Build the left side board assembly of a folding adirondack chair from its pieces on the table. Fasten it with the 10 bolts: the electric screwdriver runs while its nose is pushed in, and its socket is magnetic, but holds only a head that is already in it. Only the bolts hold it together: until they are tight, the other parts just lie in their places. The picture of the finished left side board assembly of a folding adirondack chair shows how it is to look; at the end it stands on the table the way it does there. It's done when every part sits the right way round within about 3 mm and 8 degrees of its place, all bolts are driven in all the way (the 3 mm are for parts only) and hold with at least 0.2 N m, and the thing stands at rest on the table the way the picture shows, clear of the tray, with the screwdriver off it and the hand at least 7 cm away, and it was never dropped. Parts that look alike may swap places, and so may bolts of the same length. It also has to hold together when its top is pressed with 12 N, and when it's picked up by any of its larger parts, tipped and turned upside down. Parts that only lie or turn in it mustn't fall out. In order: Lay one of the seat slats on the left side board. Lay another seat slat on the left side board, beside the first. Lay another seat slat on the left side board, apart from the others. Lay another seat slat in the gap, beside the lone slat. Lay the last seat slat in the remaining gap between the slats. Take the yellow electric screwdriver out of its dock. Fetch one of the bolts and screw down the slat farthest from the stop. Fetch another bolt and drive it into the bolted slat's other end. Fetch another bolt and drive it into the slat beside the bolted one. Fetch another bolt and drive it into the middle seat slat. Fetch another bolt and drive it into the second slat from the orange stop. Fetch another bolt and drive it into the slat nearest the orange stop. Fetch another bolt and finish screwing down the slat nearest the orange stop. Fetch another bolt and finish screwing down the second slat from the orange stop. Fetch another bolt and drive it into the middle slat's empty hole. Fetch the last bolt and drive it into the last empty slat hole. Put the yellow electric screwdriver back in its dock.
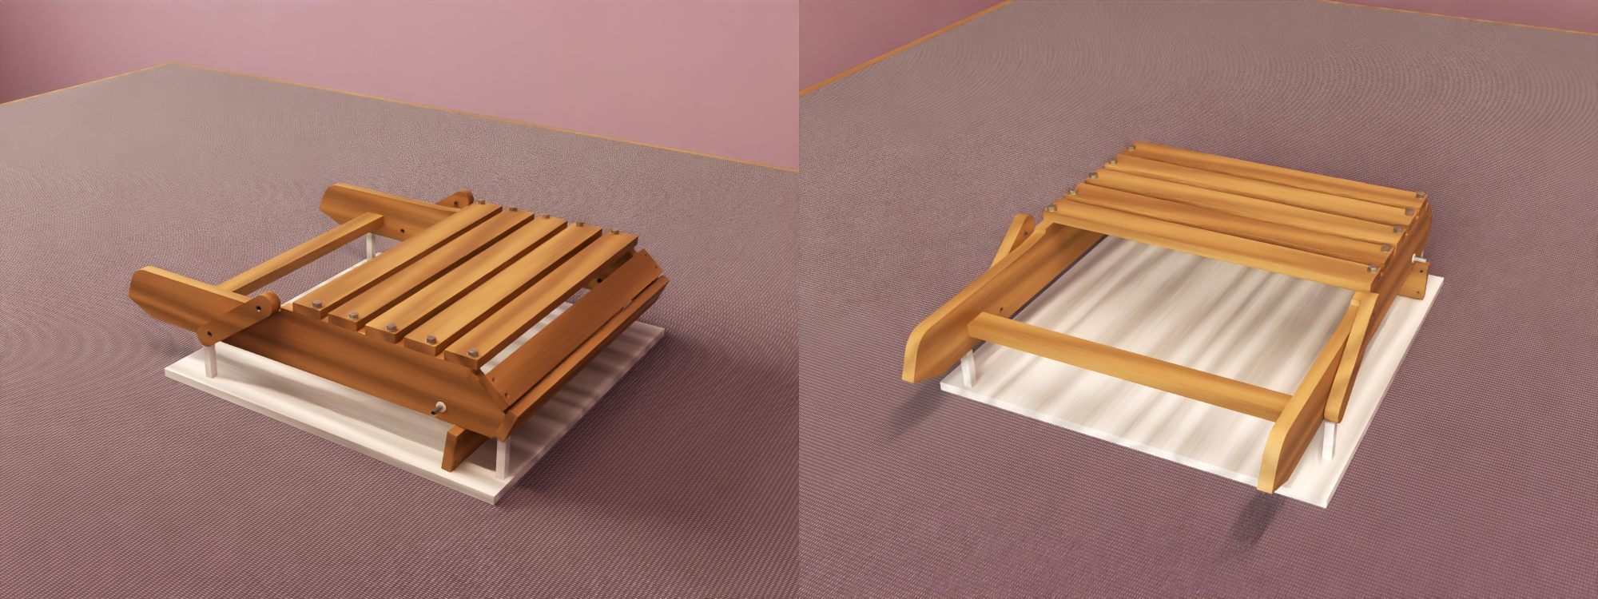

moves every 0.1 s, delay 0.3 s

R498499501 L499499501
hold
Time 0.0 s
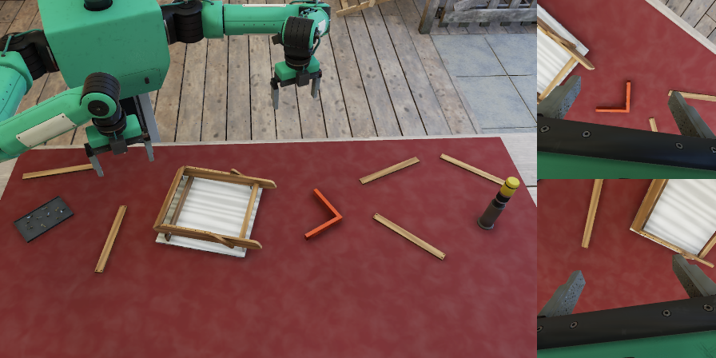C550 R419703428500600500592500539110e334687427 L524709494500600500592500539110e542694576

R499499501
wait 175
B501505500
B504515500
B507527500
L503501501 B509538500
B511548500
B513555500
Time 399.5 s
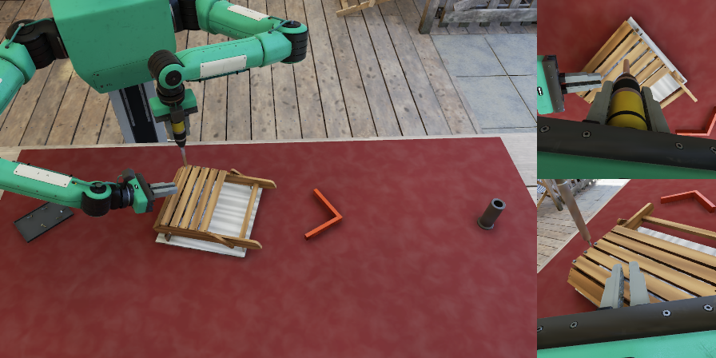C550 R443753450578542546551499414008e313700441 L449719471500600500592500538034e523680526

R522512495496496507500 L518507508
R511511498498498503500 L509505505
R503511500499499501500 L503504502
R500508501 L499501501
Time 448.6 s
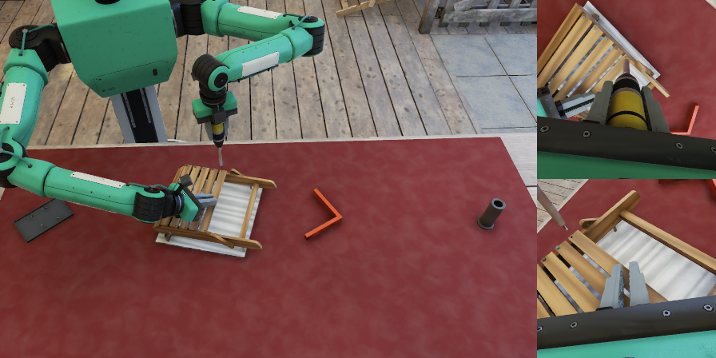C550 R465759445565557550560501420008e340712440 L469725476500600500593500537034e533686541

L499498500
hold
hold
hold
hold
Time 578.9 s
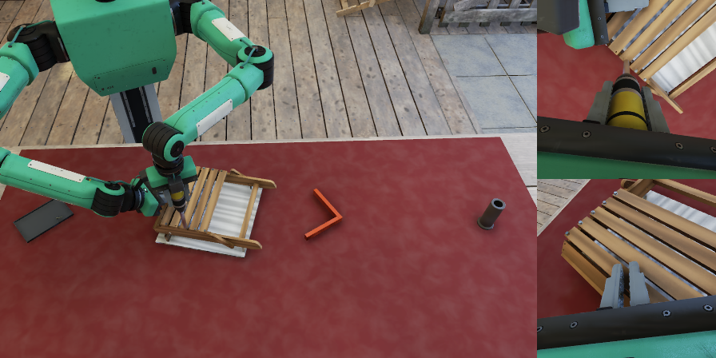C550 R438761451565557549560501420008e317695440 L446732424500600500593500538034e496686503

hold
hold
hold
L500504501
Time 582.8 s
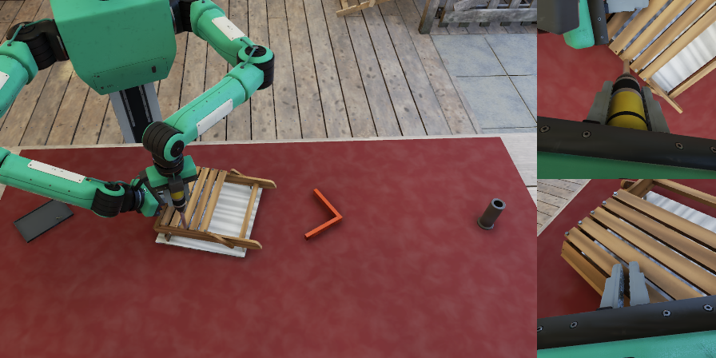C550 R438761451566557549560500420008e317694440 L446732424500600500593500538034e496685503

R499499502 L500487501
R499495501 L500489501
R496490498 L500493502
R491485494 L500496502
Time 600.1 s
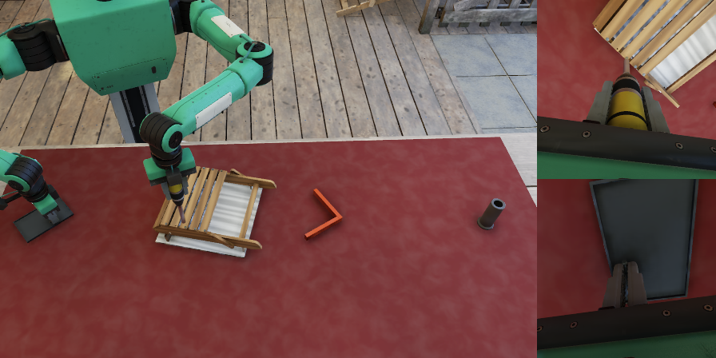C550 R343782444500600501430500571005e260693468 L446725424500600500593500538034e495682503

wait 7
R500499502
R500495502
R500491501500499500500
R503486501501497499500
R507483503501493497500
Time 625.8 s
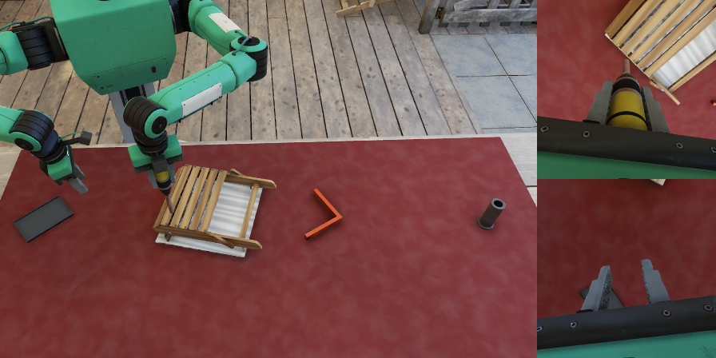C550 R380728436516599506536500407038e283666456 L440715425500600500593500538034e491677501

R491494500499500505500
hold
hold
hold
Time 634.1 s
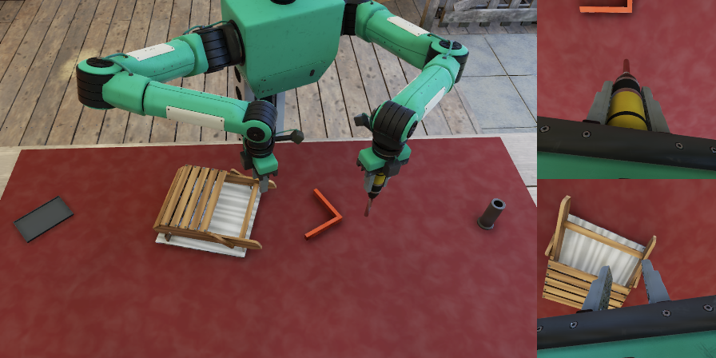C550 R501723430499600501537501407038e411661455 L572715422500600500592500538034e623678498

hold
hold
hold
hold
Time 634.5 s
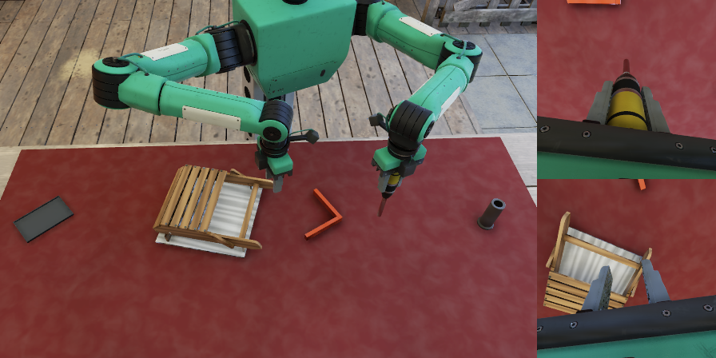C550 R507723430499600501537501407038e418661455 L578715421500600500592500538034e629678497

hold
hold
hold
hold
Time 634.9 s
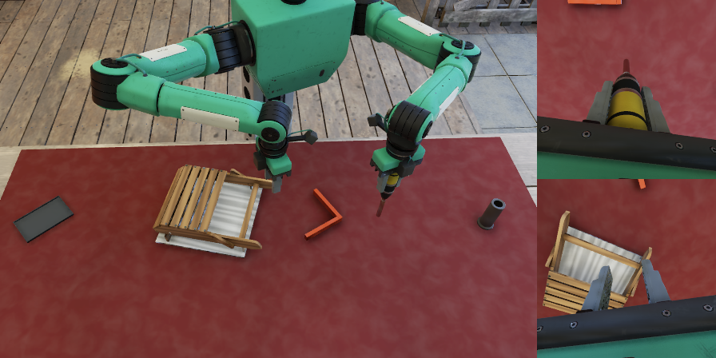C550 R507723430500600501537501407038e418661455 L578715421500600500592500538034e629678497

hold
hold
hold
L504498502
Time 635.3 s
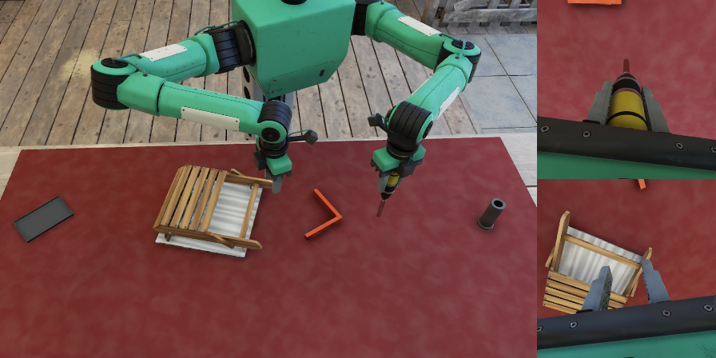C550 R507723430500600501537501407038e418661455 L578715421500600500592500538034e629678497

L509498503
L518498505
L527498507
L538499509
L546500511
L551499512
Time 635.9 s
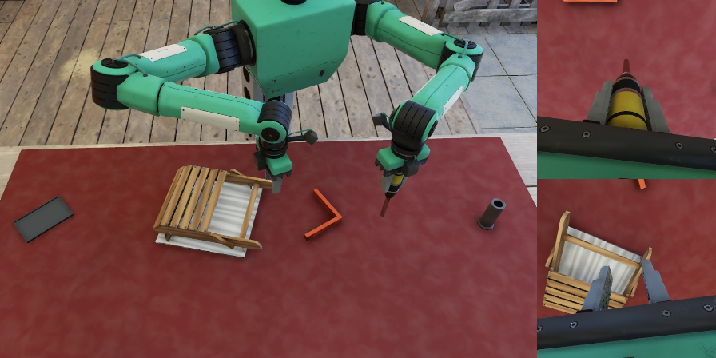C550 R507723430500600501537501407038e418661455 L582715422500600500593500538034e632678499

L552497511500501500500
L550497511
L549498511
L549498512
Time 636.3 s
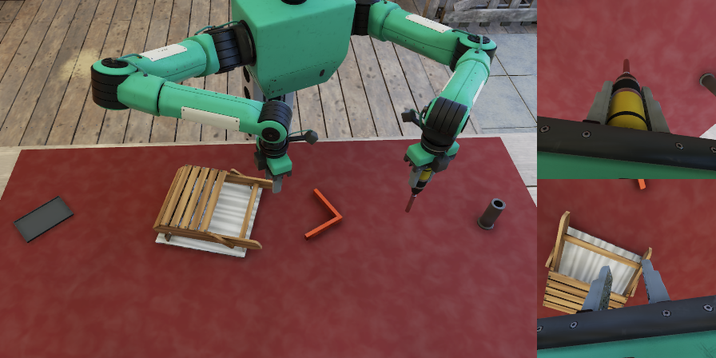C550 R507723430500600501537501407038e418661455 L601716426500600500592500538034e644679507

L549497512
L549497511
L549497510
L550498510
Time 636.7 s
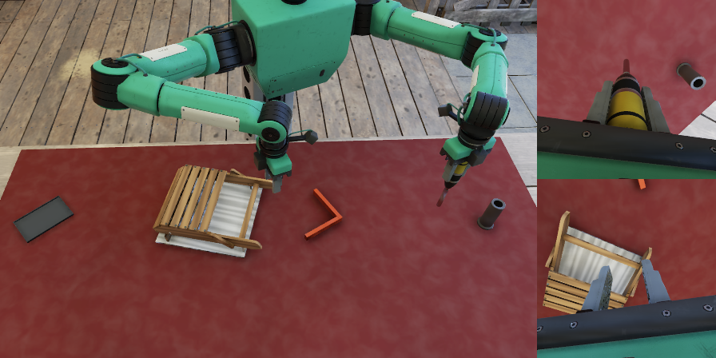C550 R507723430500600501537501407038e417661455 L623716430500600500593500537034e655680516

L551500510
L548502510500501500500
L544503510
L535505508
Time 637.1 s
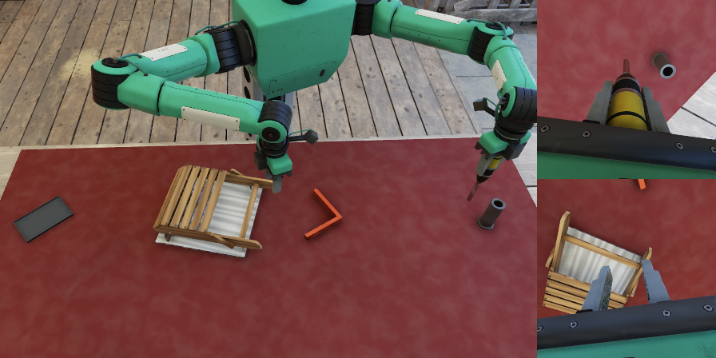C550 R507723430500600501537501407038e417661455 L645715434500600500593500537034e662681524

L525507506500500499500
L514508505
L505507503
L501503502
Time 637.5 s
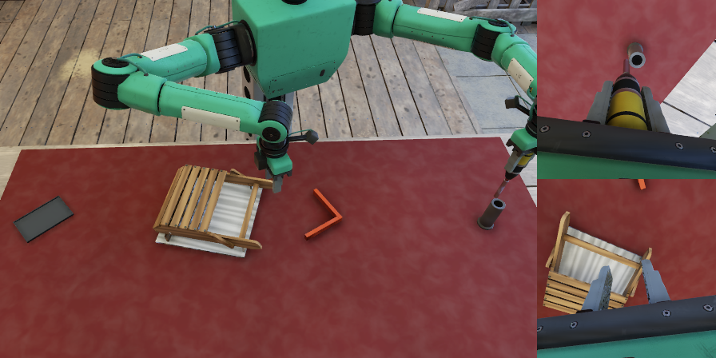C550 R507723430500600501537501407038e418661455 L665717438499600500593501536034e666682529

hold
L499498501
hold
hold
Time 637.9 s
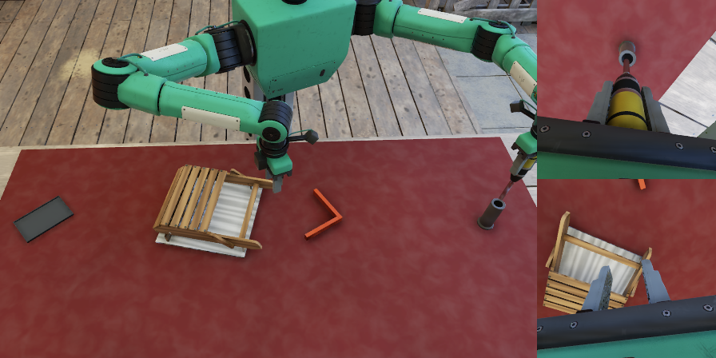C550 R507723430500600501537501407038e418661455 L669721439500600500593500536034e667684531

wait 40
L500501501
L500505502
L501511503
L501518503
L501525502
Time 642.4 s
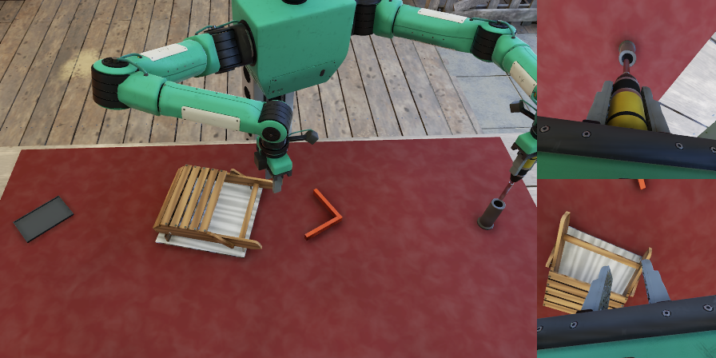C550 R507723430500600501537501407038e418661455 L669722439500600500593500536034e667684531

L501530501
L500532502
L499530502
L499526501
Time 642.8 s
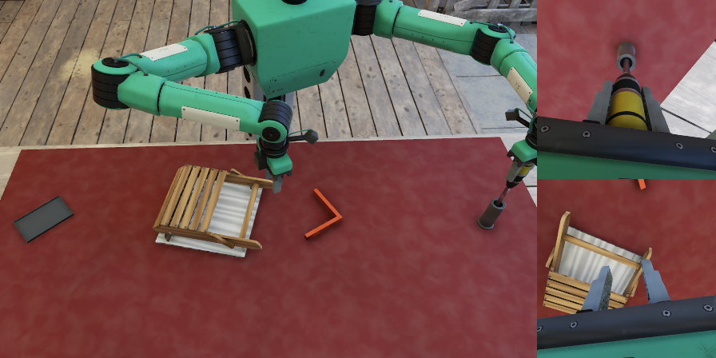C550 R507723430500600501537501407038e418661455 L669730439500600500593500536034e668688532

L499521501
L499515501
L500510501
L500505501
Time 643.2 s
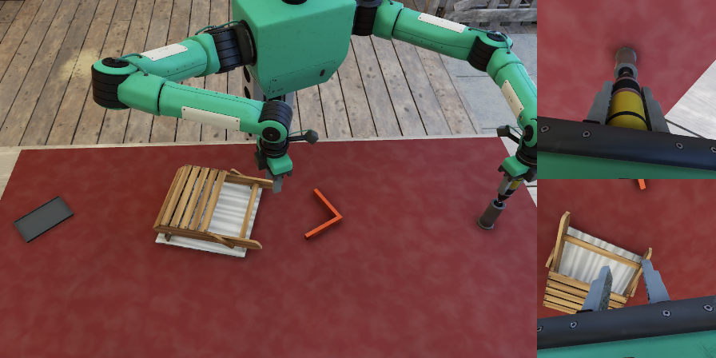C550 R507723430500600501537501407038e418661455 L669744439500600500593500536034e669695533

L499502501
hold
L500500502500500500526
hold
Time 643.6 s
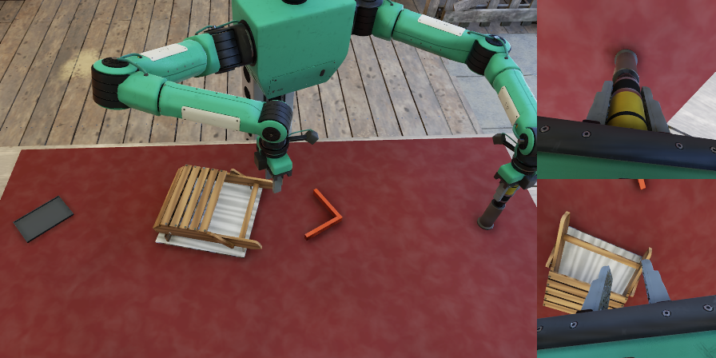C550 R507723430500600501537501407038e418661455 L669750439500600500593500536034e669697533

hold
hold
L499499500500500500505
L500494501
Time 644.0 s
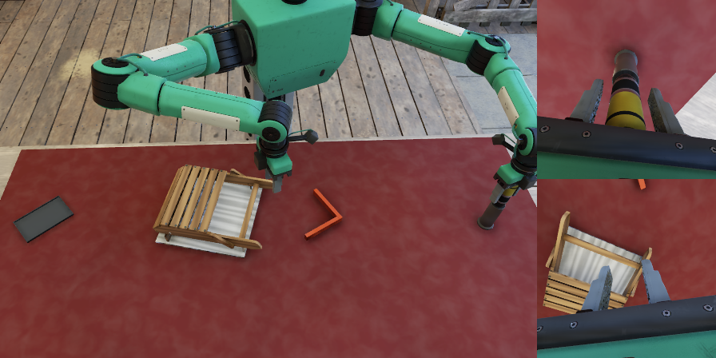C550 R507723430500600501537501407038e418661455 L669750439500600500593500536060e669697533

L500487502500500500505
L499475502
L498463501
L499457501
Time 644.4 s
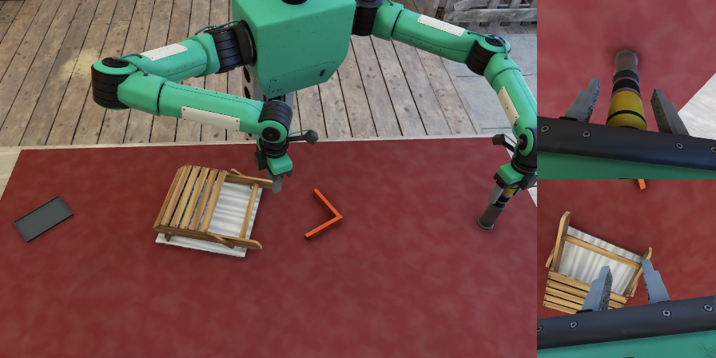C550 R507723430500600501537501407038e418661455 L669750439500600500593500536065e669697533

L500456501
L501464501
L500476501
L500488501
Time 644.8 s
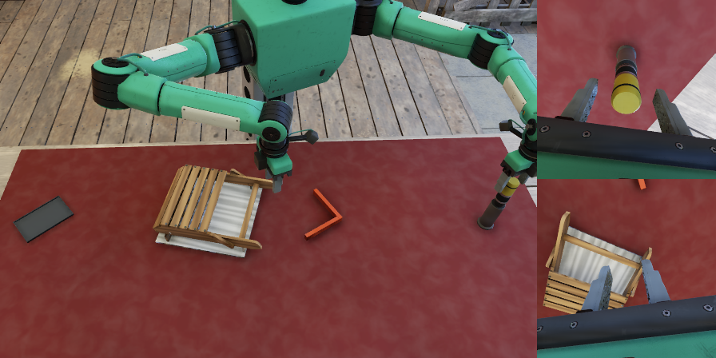C550 R507723430500600501537501407038e418661455 L669733439500600500593500536070e668689532

hold
hold
hold
L499499501
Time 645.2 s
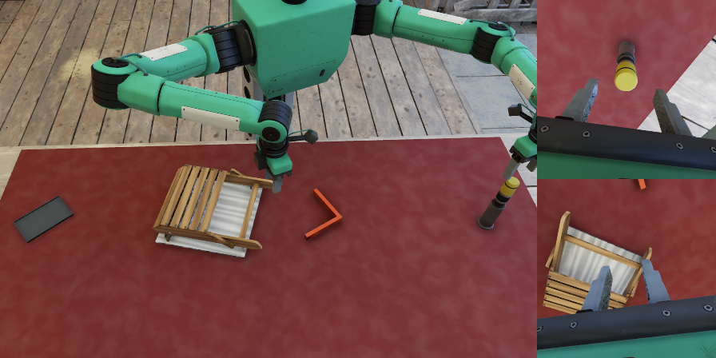C550 R507723430500600501537501407038e418661455 L669724439500600500593500536070e667686531

hold
hold
hold
hold
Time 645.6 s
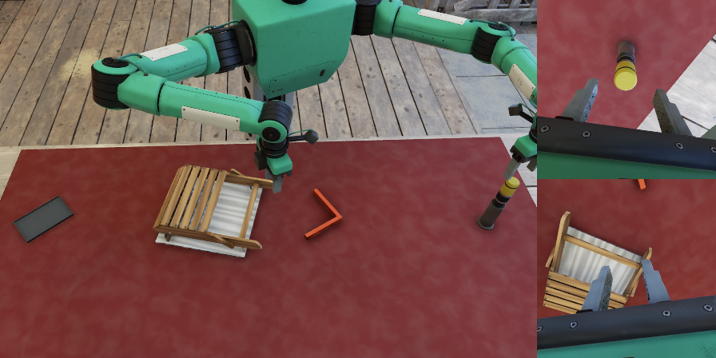C550 R507723430500600501537501407038e418661455 L669724439500600500593500536070e667686531

hold
hold
hold
hold
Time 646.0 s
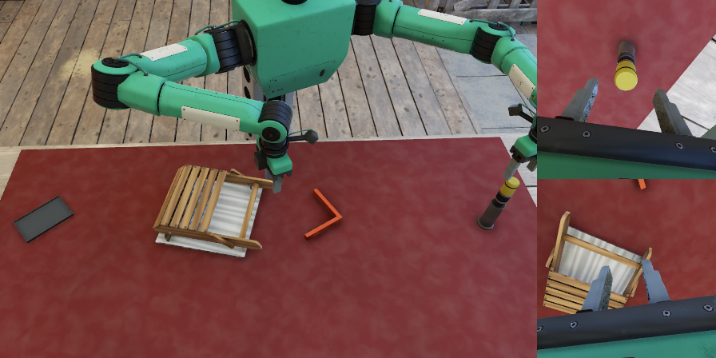C550 R507723430500600501537501407038e418661455 L669724439500600500593500536070e667686531

done
